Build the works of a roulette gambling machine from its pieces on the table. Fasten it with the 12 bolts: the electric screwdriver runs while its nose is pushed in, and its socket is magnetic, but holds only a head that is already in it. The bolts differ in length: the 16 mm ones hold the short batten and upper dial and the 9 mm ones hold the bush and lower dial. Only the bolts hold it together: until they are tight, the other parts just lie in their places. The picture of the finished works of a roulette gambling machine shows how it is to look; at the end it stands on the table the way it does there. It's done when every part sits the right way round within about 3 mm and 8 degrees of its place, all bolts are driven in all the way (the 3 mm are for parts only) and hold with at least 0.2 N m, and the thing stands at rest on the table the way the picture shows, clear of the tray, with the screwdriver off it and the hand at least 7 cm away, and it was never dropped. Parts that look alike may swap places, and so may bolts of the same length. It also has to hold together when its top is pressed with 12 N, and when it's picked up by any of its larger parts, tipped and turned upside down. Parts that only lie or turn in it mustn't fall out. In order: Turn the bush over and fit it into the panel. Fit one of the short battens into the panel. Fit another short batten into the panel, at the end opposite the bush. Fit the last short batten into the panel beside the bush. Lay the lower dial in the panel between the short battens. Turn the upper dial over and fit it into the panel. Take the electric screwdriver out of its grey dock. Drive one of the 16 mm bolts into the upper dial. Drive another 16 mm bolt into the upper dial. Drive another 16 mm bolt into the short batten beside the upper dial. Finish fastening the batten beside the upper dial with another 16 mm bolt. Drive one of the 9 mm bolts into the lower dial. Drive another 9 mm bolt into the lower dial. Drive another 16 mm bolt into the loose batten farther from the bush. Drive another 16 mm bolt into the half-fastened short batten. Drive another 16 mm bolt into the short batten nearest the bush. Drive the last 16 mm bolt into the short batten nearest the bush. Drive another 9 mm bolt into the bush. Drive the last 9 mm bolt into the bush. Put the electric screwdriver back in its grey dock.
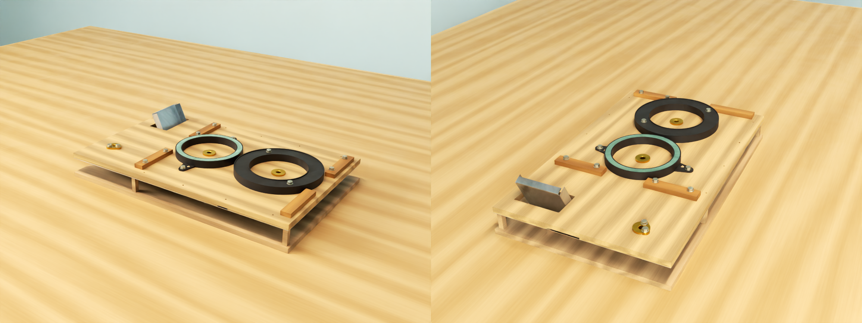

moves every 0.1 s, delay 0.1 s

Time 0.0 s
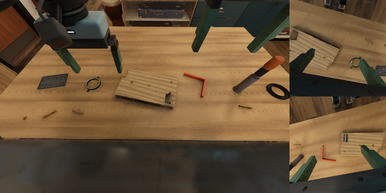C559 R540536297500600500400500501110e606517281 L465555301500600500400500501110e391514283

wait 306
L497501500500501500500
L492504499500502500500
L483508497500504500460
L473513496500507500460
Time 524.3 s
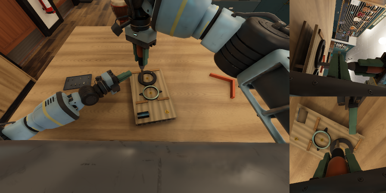C559 R498578339500599488425508566036e559536301 L484596342579500561500400500002e383589258

hold
R499510501
R500511501499500501500
R501510502499500502500
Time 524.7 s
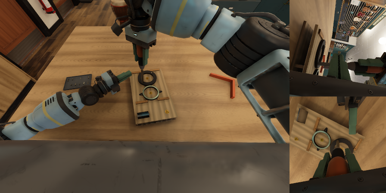C559 R498578339500599487425508566037e559537301 L484596342579500561500400500002e383589258

R502510503499501503500
R503511502499501503500
R503512502499500504500
R499501502500500500500
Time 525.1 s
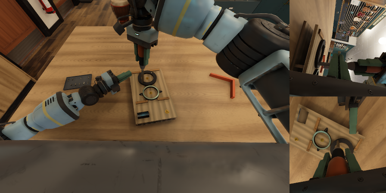C559 R499578340496599486425507566037e561537301 L484596342579500561500400500002e383589258

hold
hold
hold
hold
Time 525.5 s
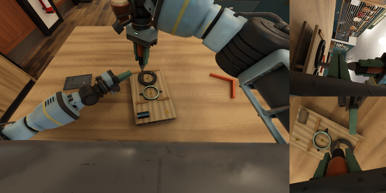C559 R498577339496599486425506566037e560537301 L484596342579500561500400500002e383589258

R501503503
hold
hold
hold
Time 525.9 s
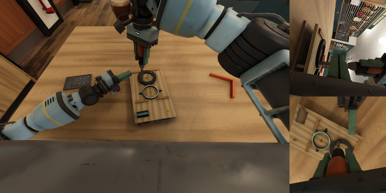C559 R498576339495599487424504565037e561537301 L484596342579500561500400500002e383589258

hold
hold
hold
hold
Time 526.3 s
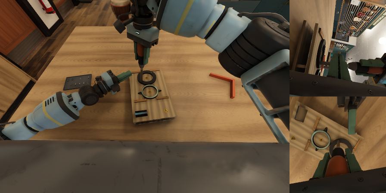C559 R498576340495599488424504565037e561537301 L484596342579500561500400500002e383589258

hold
R500506501
R499508501
R500507501
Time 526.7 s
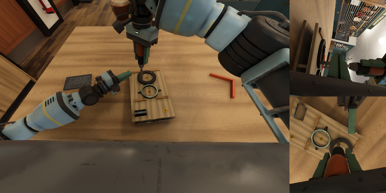C559 R493575340497599489425505566038e556535301 L479595343580500560500400500002e378588260

hold
R503510503
R505506503
hold
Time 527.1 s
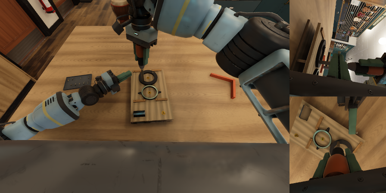C559 R498577339497599487425507566037e560536301 L485596342579500561500400500002e384589257

hold
hold
hold
hold
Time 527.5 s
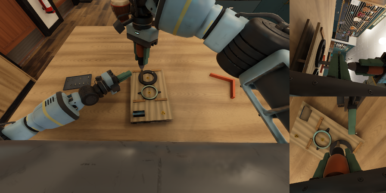C559 R498577340495599487425505566037e561537301 L484596342579500561500400500002e383589257

hold
hold
hold
hold
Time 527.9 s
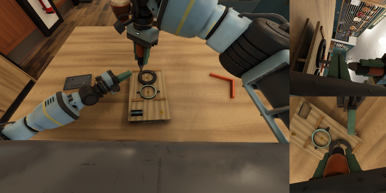C559 R493575340494599489425502566038e557536301 L479595343580500560500400500002e378588259

hold
hold
hold
hold
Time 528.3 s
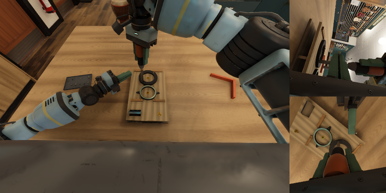C559 R498577340498599487425506566037e561536301 L485597342579500561500400500002e384589258

hold
hold
hold
hold
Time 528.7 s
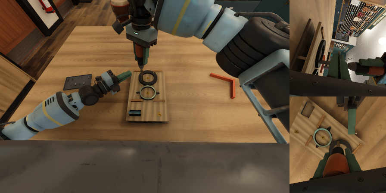C559 R498577340497599487425506566037e560537301 L484596342579500561500400500002e383589257

hold
hold
hold
R503503499
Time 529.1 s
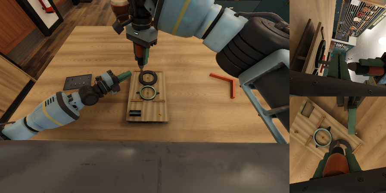C559 R498577340497599487425506566037e560537301 L484596342579500561500400500002e383589257

R503502499
R503503500
R502502500
R502502499
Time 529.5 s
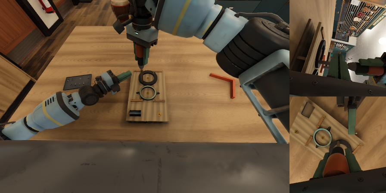C559 R498577340496599487425506566037e561537301 L484596342579500561500400500002e383589257

hold
hold
hold
R502503500
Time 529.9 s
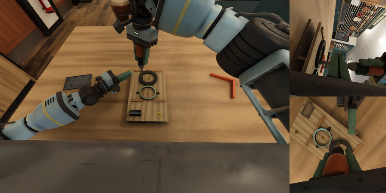C559 R498577340496599487425506566036e561537301 L484596342579500561500400500002e383589257

R502502499
R502502499
hold
hold
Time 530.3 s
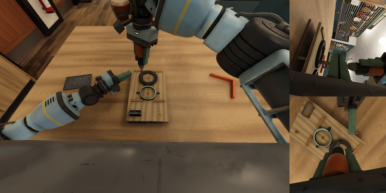C559 R498577340497599486425506566037e560537301 L484596342579500561500400500002e383589257

hold
hold
hold
R501503500
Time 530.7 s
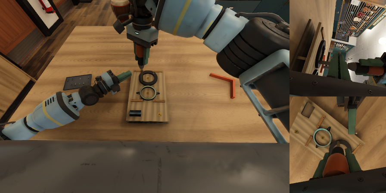C559 R498577340496599487425506566037e561537301 L484596342579500561500400500002e383589257

R501502500
hold
R502502499
hold
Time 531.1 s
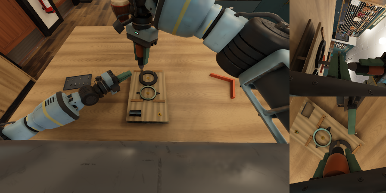C559 R498577340496599487425506566037e561537301 L484596342579500561500400500002e383589257

hold
hold
hold
hold
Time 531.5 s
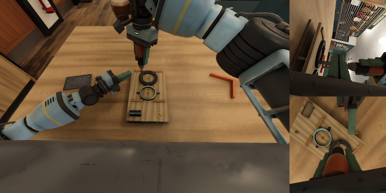C559 R498577340496599486425506566037e561537301 L484596342579500561500400500002e383589257

hold
hold
hold
R501503500
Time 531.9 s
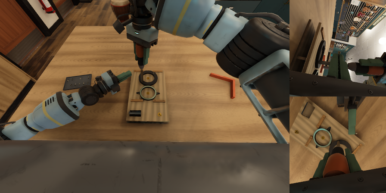C559 R498577340496599486425506566036e561537301 L484596342579500561500400500002e383589257

hold
R502502500
hold
R501503498
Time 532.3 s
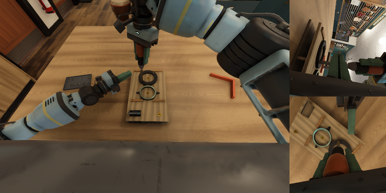C559 R498577340494599488425504566037e562537301 L484596342579500561500400500002e383589257

hold
hold
hold
hold
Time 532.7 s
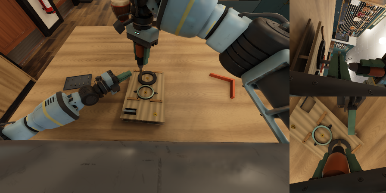C559 R497576339496599489424504565038e561537301 L484596342579500561500400500002e383589258

R503506502
R505503501
hold
hold
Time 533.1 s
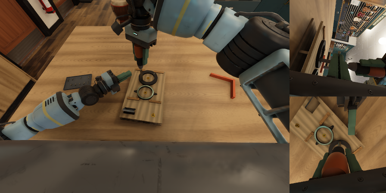C559 R498577339497599489425506566038e561536301 L484596342579500561500400500002e383589258

hold
hold
hold
hold
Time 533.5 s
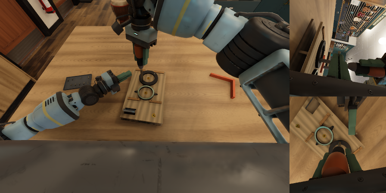C559 R498577339498599488425506566038e560536301 L484596342579500561500400500002e383589258

hold
hold
hold
hold
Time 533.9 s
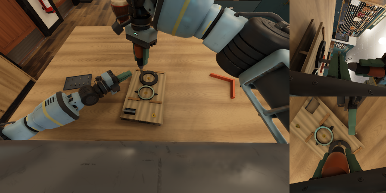C559 R498577339498599488425506566038e560537301 L484596342579500561500400500002e383589258

hold
hold
hold
hold
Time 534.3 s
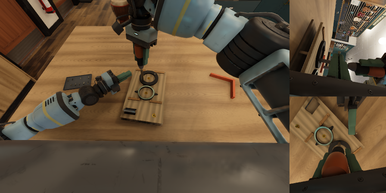C559 R498577339497599488425506566038e561537301 L484596342579500561500400500002e383589258

hold
hold
R503502501
hold
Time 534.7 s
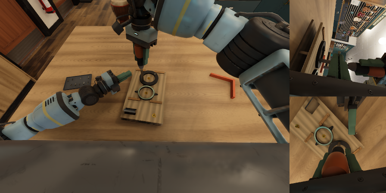C559 R498577339498599488425506566038e560537301 L484596342579500561500400500002e383589258

hold
hold
hold
hold
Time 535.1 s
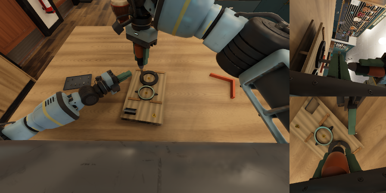C559 R498577340498599488425506566037e560537301 L484596342579500561500400500002e383589258

hold
R503503500
R503502500
hold
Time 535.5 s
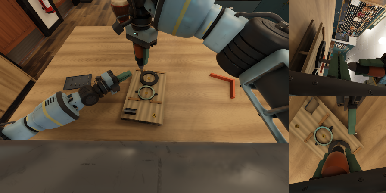C559 R498577340497599488425506566037e561537301 L484596342579500561500400500002e383589258

hold
hold
hold
hold
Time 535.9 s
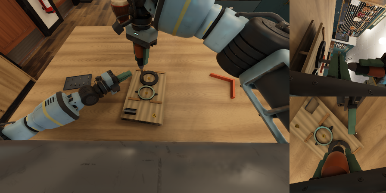C559 R498577340497599488425506566037e561537301 L484596342579500561500400500002e383589258

hold
hold
hold
hold
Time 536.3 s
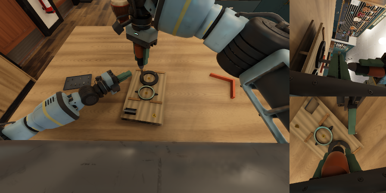C559 R498577340497599488425506566037e561537301 L484596342579500561500400500002e383589258

hold
hold
hold
hold
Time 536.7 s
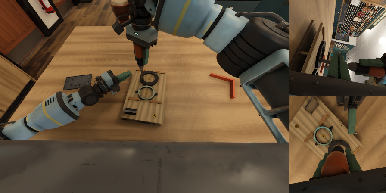C559 R498577340497599488425506566037e561537301 L484596342579500561500400500002e383589257

hold
R502503500
R502502500
hold
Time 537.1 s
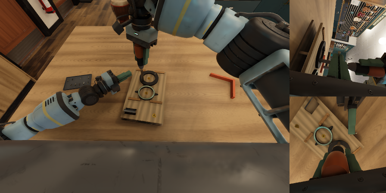C559 R498577340497599488425506566037e561537301 L484596342579500561500400500002e383589258

hold
hold
hold
hold
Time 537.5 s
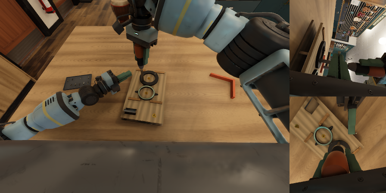C559 R498577340497599488425506566037e561537301 L484596342579500561500400500002e383589257

hold
hold
hold
hold
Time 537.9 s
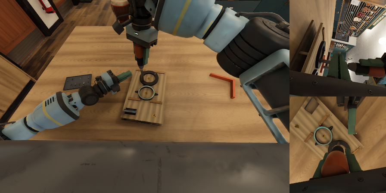C559 R498577340497599488425506566037e561537301 L484596342579500561500400500002e383589257

hold
hold
hold
hold
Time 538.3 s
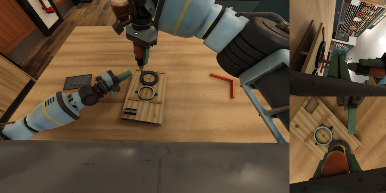C559 R498577340497599488425506566037e561537301 L484596342579500561500400500002e383589257

hold
hold
hold
hold
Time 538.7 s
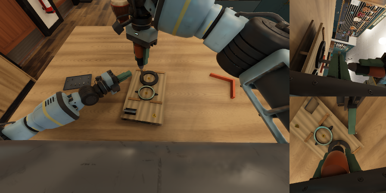C559 R498577340497599488425506566037e561537301 L484596342579500561500400500002e383589257

hold
hold
hold
hold
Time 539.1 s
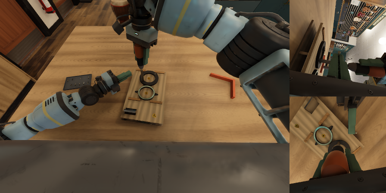C559 R498577340498599488425506566037e561536301 L484596342579500561500400500002e383589257

R502503500
R502502500
hold
hold
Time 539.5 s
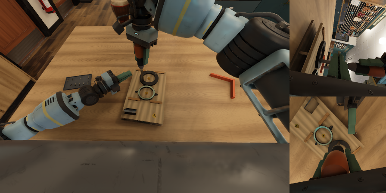C559 R498577340497599488425506566037e561537301 L484596342579500561500400500002e383589257

hold
hold
hold
R501501499
